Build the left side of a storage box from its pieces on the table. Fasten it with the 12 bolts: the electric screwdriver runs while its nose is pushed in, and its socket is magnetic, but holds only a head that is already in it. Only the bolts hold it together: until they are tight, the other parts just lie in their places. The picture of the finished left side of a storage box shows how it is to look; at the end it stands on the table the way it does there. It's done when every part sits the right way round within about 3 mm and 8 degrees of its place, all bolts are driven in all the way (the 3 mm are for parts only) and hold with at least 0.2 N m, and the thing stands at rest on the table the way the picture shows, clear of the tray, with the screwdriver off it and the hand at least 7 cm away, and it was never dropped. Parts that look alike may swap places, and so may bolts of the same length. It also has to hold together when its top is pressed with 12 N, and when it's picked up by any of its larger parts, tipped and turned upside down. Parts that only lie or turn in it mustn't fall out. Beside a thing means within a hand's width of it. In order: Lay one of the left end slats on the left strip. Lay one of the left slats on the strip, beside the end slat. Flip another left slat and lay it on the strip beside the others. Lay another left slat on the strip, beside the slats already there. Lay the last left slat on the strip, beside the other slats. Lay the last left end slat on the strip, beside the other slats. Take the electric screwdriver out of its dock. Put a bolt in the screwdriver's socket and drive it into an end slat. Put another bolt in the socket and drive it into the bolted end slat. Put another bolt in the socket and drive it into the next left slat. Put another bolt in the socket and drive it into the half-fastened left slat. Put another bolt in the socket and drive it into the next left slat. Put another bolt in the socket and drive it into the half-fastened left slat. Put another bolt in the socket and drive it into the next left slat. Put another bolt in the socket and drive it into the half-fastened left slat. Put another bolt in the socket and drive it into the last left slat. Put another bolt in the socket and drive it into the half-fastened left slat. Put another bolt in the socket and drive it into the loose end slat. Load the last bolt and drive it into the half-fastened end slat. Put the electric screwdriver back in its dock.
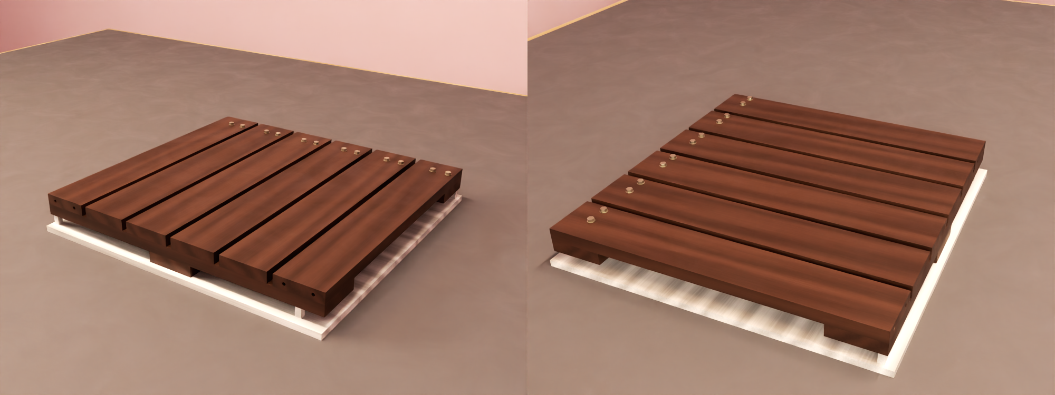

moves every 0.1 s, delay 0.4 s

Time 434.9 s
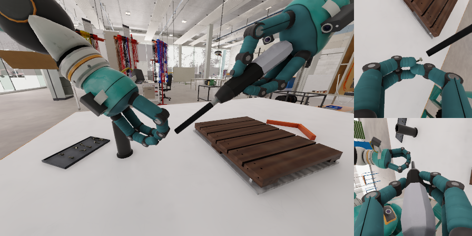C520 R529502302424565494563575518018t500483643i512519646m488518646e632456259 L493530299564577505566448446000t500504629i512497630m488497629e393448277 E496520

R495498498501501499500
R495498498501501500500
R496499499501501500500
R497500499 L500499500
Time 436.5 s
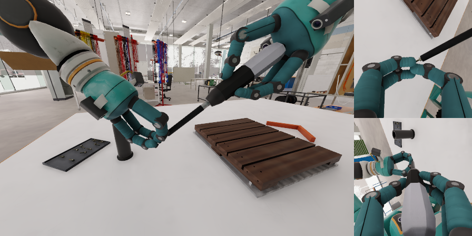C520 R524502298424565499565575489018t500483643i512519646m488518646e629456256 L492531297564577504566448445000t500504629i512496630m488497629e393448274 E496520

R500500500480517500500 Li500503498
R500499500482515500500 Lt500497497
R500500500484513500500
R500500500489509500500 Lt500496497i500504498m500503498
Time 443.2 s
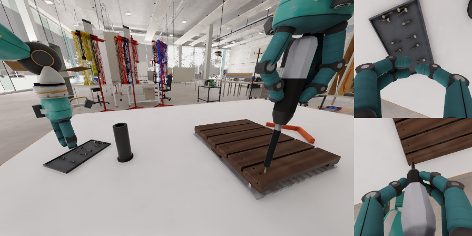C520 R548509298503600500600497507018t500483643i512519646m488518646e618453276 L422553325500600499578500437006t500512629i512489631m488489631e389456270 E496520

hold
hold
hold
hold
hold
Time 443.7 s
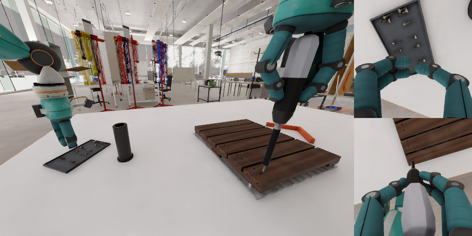C520 R548509298503600500600497507018t500483643i512519646m488518646e618453276 L422552325500600500578500437006t500512629i512489631m488489631e389456270 E496520

hold
hold
hold
hold
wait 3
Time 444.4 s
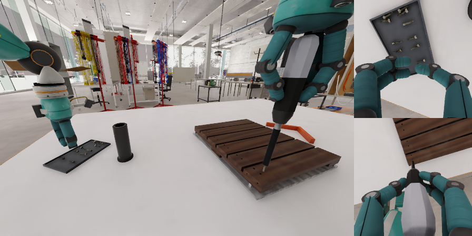C520 R548509298503600500600497507018t500483643i512519646m488518646e618453276 L422552325500600500578500437006t500512629i512489631m488489631e389456270 E496520

hold
hold
hold
hold
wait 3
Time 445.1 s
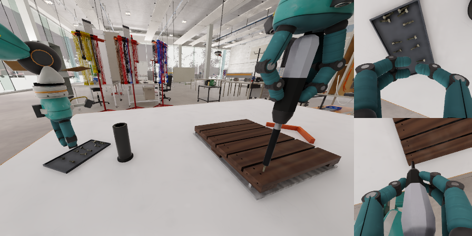C520 R548509298503600500600497507018t500483643i512519646m488518646e618453276 L422552325500600500578500437006t500512629i512489631m488489631e389456270 E496520

Rt500524489
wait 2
Rt500524488
R500500501
R499500502
R499501502
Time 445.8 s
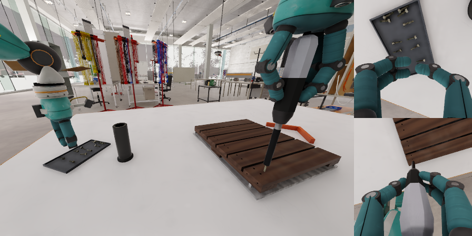C520 R548509298503600500600497507018t500482644i512518645m488518646e618453276 L422552325500600500578500437006t500512629i512489631m488489631e389456270 E496520

R499502502
R500504502
R500504502
R500503501
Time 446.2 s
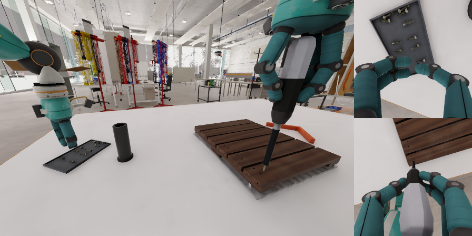C520 R548509299503600500600497507018t500482644i512518645m488518646e618453276 L422552325500600500578500437006t500512629i512489631m488489631e389456270 E496520

R500502500
R500502499
R500502499
R501502499
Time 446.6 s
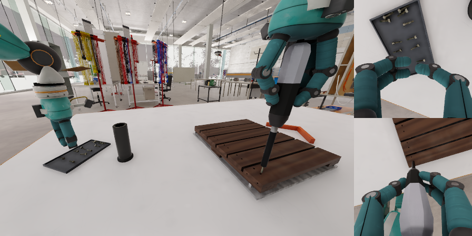C520 R548511300503600500600497507018t500482644i512518645m488518646e618454277 L422552325500600500578500437006t500512629i512489631m488489631e389456270 E496520

R501502499
hold
hold
hold
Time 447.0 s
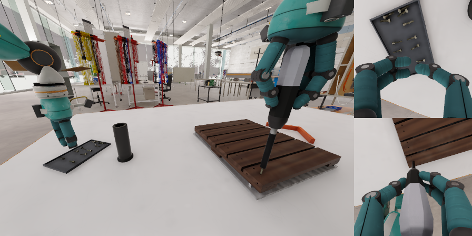C520 R548512300503600500600497507018t500482644i512518645m488518645e618454277 L422552325500600500578500437006t500512629i512489631m488489631e389456270 E496520

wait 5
R500501500
R500500500
R500498500t500525488
R501497500
R500496500
R500496500
hold
hold
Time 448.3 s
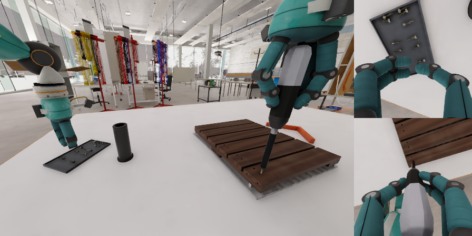C520 R548512299503600500600497507018t500482644i512518645m488518645e618454277 L422552325500600500578500437006t500512629i512489631m488489631e389456270 E496520

R500501500
R500502499
R500503499
R500502499
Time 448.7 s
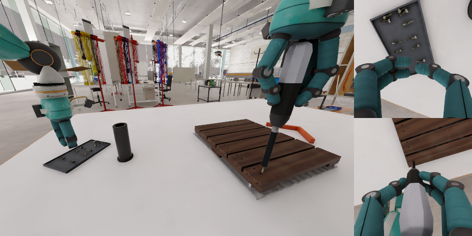C520 R548511299503600500600497507018t500482644i512518645m488518645e618454276 L422552325500600500578500437006t500512629i512489631m488489631e389456270 E496520

R500502500
hold
hold
hold
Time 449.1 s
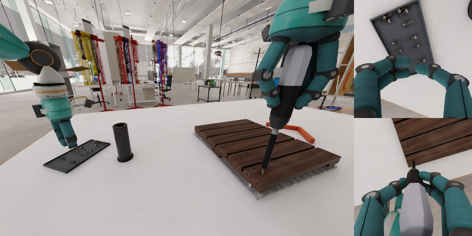C520 R548512299503600500600497507018t500482644i512518645m488518645e618454276 L422552325500600500578500437006t500512629i512489631m488489631e389456270 E496520

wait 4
R500501500
R500500500
R500498500
R500495499
R500493498
R499492497i500479491
R499494498
R500495498
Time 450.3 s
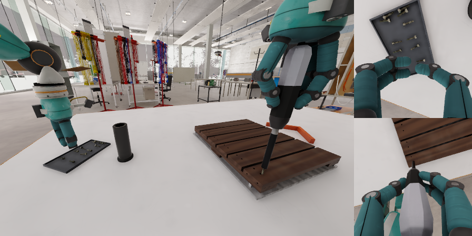C520 R548512299503600500600497507018t500482644i512518645m488518645e618454276 L422552325500600500578500437006t500512629i512489631m488489631e389456270 E496520

hold
hold
hold
hold
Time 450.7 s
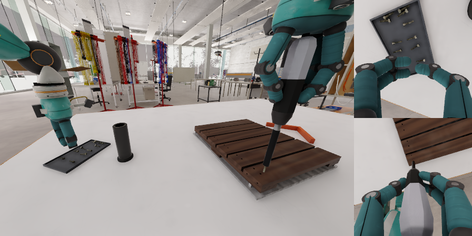C520 R548509298502600500600498507018t500482644i512518645m488518645e618453276 L422552325500600500578500437006t500512629i512489631m488489631e389456270 E496520

hold
hold
hold
hold
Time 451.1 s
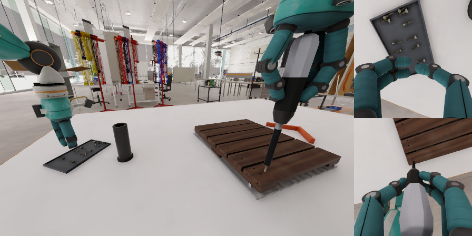C520 R548509298503600500600497507018t500482644i512518645m488518645e618453276 L422552325500600500578500437006t500512629i512489631m488489631e389456270 E496520

hold
hold
hold
Rt500525487
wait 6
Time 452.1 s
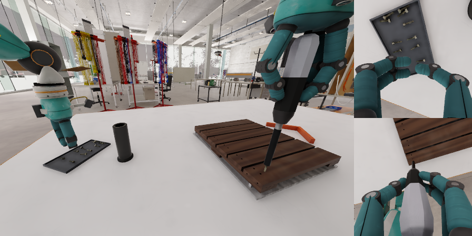C520 R548509298503600500600497507018t500482644i512518645m488518645e618453276 L422552325500600500578500437006t500512629i512489631m488489631e389456270 E496520

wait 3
R500499501
R499500502
R499501503
R498502503
R499503502
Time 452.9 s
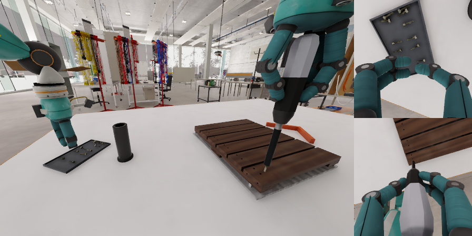C520 R548509298503600500600497507018t500482644i512518645m488518645e618453276 L422552325500600500578500437006t500512629i512489631m488489631e389456270 E496520

R499503502
R500503501
R500503499
R500503499
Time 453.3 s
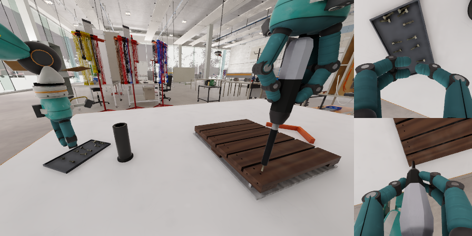C520 R548510299503600500600497507018t500482644i512518645m488518645e618453277 L422552325500600500578500437006t500512629i512489631m488489631e389456270 E496520

R500503499
R499502500
hold
hold
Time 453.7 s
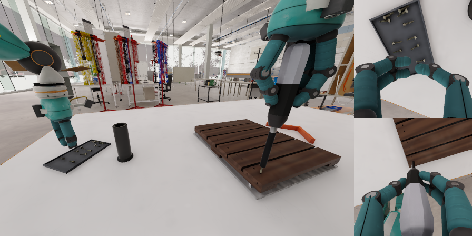C520 R548511299503600500600497507018t500482644i512518645m488518645e618454277 L422552325500600500578500437006t500512629i512489631m488489631e389456270 E496520

R500499500
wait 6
R500500500
R500501500
R500503500
R500505500t500523489i500481493m500482493
R500505500t500511496i500491497m500491497
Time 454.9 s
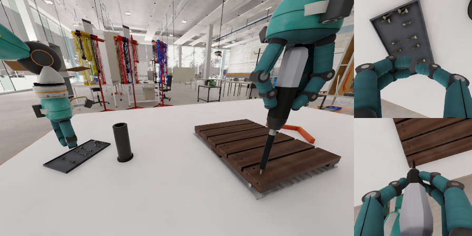C520 R548512299503600500600497507018t500482644i512518645m488518645e617455277 L422552325500600500578500437006t500512629i512489631m488489631e389456270 E496520

R500503500t500499500i500501500m500501500
R500502500
Rt500498501i500501501m500501501
R500503499t500511497i500491498m500491498
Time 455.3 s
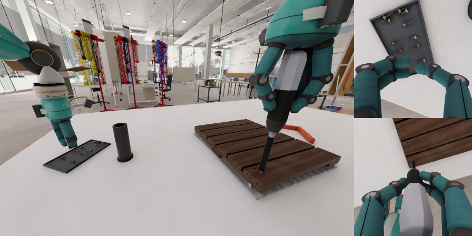C520 R548514300503600500600497507018t500482644i512518645m488518646e618456277 L422552325500600500578500437006t500512629i512489631m488489631e389456270 E496520

Rt500522491i500482494m500482494
R500502500t500529485i500477490m500477490
Rt500527486i500478491m500478491
R501502500
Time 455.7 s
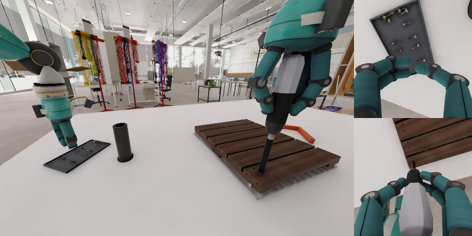C520 R548515300503600500600497507023t500480644i512520646m488519646e618456277 L422552325500600500578500437006t500512629i512489631m488489631e389456270 E496520

R501503500t500526487
R500504500i500479492m500479492
R500505499
R500505499t500525488
R501506500
Rm500480492
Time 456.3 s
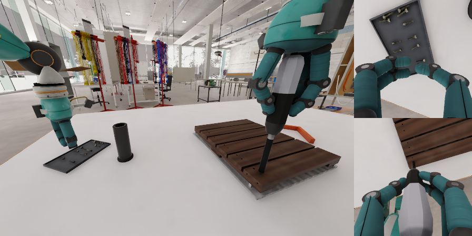C520 R548515300503600500600497507019t500482644i512518646m488518646e618456278 L422552325500600500578500437006t500512629i512489631m488489631e389456270 E496520

R501505500i500480492
hold
R501506499
Re501498499
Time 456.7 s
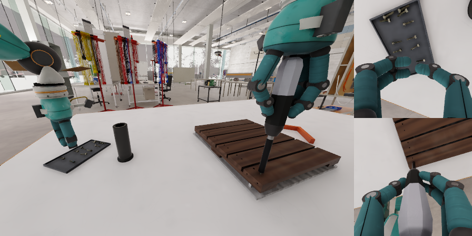C520 R547516300503600500600497507019t500482644i512518646m488518646e618457278 L422552325500600500578500437006t500512629i512489631m488489631e389456270 E496520

hold
hold
R501506500
hold
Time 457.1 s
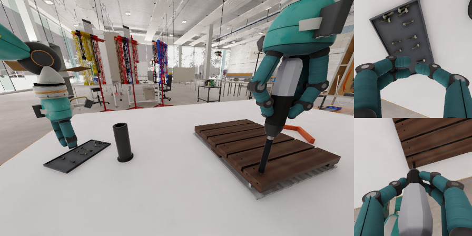C520 R547516300503600501600497507019t500482644i512518646m488518646e618457278 L422552325500600500578500437006t500512629i512489631m488489631e389456270 E496520

hold
R500506500
hold
hold
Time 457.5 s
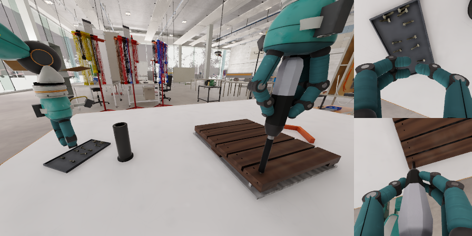C520 R548516300503600501600497507019t500482644i512518646m488518646e618455278 L422552325500600500578500437006t500512629i512489631m488489631e389456270 E496520

R501506499
R501507499
hold
R500507500
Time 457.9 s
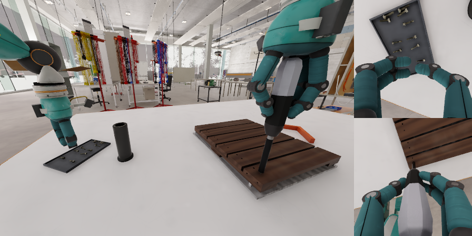C520 R547516300503600501600497507019t500482644i512518646m488518646e617456278 L422552325500600500578500437006t500512629i512489631m488489631e389456270 E496520

hold
hold
R501507500
R501508500
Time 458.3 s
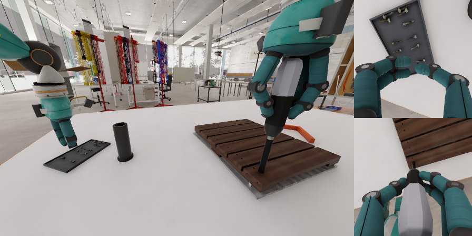C520 R547516300503600501600497507019t500482644i512518646m488518646e618456278 L422552325500600500578500437006t500512629i512489631m488489631e389456270 E496520

hold
Rt500525487
hold
R501508500
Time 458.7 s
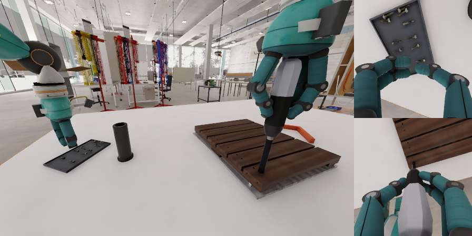C520 R547517300503600501600497507019t500482644i512518646m488518646e617456278 L422552325500600500578500437006t500512629i512489631m488489631e389456270 E496520

R501509500i500479492m500479492
hold
hold
hold
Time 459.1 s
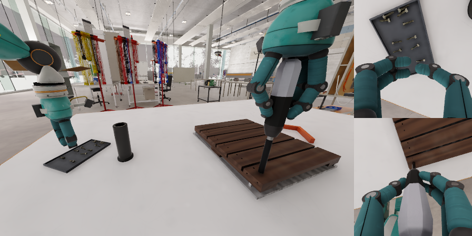C520 R547517300503600501600497507018t500483644i512518645m488518646e617456278 L422552325500600500578500437006t500512629i512489631m488489631e389456270 E496520

hold
R501509499
hold
hold
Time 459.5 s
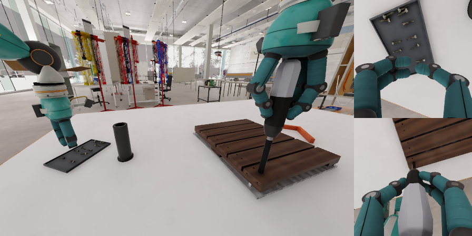C520 R547517300503600501600497507018t500483644i512518645m488518646e617456278 L422552325500600500578500437006t500512629i512489631m488489631e389456270 E496520

R502509500
hold
R501510499
hold
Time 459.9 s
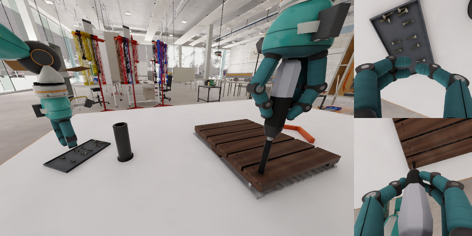C520 R547517300503600501600497507018t500483644i512518645m488518646e617456278 L422552325500600500578500437006t500512629i512489631m488489631e389456270 E496520

hold
hold
R501510499t500526487
hold
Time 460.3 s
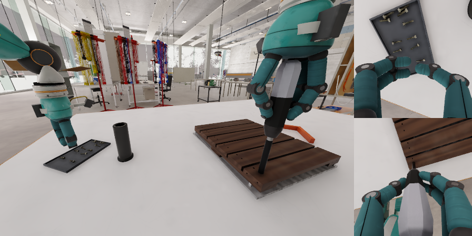C520 R547517300503600501600497507018t500483644i512518645m488518646e618456278 L422552325500600500578500437006t500512629i512489631m488489631e389456270 E496520

hold
hold
R501510500
hold
